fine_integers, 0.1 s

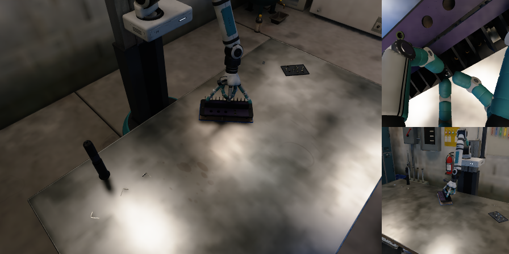R 589 44 58, 22 -28 -94, -60 72 -35, 19, tips 0 -17 132, 107 -32 135, 10 15 132, -11 14 132, -107 -36 134. Base. Camera 1129 -772 973, -46 46 -76, 71 70 -1
58874,4366,5825,-10084,28102,-5191,1916,0,-1688,13200,10730,-3231,13458,1002,1467,13234,-1091,1443,13228,-10716,-3595,13393,0,0,0

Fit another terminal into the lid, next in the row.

58847,4287,5906,-9914,27286,-6915,2173,0,-1840,13216,11130,-3331,13158,1090,1517,13225,-1182,1502,13224,-10639,-3652,13388,6,-5,-3
